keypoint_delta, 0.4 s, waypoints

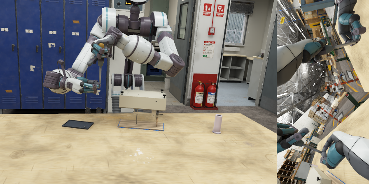R -170 270 1193, 95 2 32, 31 14 -94, 0, tips 24 50 133, 28 66 136, 9 55 85. L -131 128 1137, 48 37 -79, 83 9 55, 0, tips 84 -118 98, 31 -45 87, 8 -46 76. Base. Camera 532, 2 24 97, 100 -6 0

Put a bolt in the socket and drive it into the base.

R500497500500500500500500500t501503498i501496498m500500499 L500505501501497498501497498t500501501i500500496m500497496 B500500500
